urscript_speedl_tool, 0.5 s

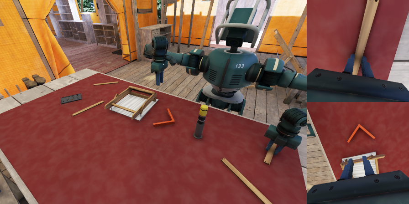R 27 355 705, 0 100 1, -48 1 -88, 28. L 560 585 411, 0 100 0, 69 0 -72, 21. Base. Camera 598, -1 57 82, 100 2 0

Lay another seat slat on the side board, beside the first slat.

speedl(in_tool([0.056, 0.008, -0.016, 0.04, 0.40, 0.60]), a=5) # right
rq_move(172) # right
speedl(in_tool([-0.013, -0.023, -0.068, 0.13, -0.03, -0.08]), a=5) # left
rq_move(220) # left
set_base([0.000, 0.000, 0.000])
